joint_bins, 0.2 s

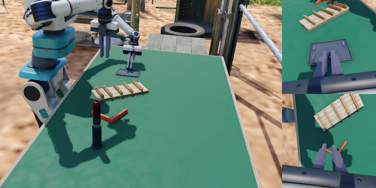R joints 126 57 -112 113 -69 91 -31, 400 -259 1047, 0 1 -100, 99 -11 0, 18. L joints 60 57 -93 75 145 -57 74, 457 210 788, 0 -81 -59, -100 0 0, 11. Torso joints 365. Base. Camera 729 -1654 1598, -9 88 -47, 99 13 6

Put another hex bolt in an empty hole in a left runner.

128 128 128 128 128 128 128 36 126 125 129 124 128 128 126 22 128 128 128 128
